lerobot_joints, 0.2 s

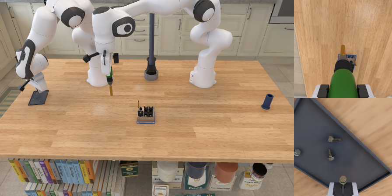R joints 2 34 -55 147 69 34 104, 233 -715 38, 3 6 -100, -61 -79 -7, 3. L joints 30 30 32 81 -16 74 -22, 468 -201 331, 0 0 -100, -100 -9 0, 35. Camera 1416 6 894, -79 -2 -61, -2 100 0
{"right_j1.pos": 2.5, "right_j2.pos": 34.1, "right_j3.pos": -55.5, "right_j4.pos": 147.4, "right_j5.pos": 69.1, "right_j6.pos": 33.7, "right_j7.pos": 104.1, "right_grip.pos": 3, "left_j1.pos": 29.6, "left_j2.pos": 30.2, "left_j3.pos": 32.0, "left_j4.pos": 81.0, "left_j5.pos": -16.0, "left_j6.pos": 73.5, "left_j7.pos": -22.3, "left_grip.pos": 43}

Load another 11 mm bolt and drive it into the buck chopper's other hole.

{"right_j1.pos": 6.0, "right_j2.pos": 28.9, "right_j3.pos": -57.5, "right_j4.pos": 148.0, "right_j5.pos": 61.2, "right_j6.pos": 39.3, "right_j7.pos": 102.4, "right_grip.pos": 0, "left_j1.pos": 29.6, "left_j2.pos": 30.1, "left_j3.pos": 32.0, "left_j4.pos": 81.0, "left_j5.pos": -16.0, "left_j6.pos": 73.5, "left_j7.pos": -22.3, "left_grip.pos": 0}
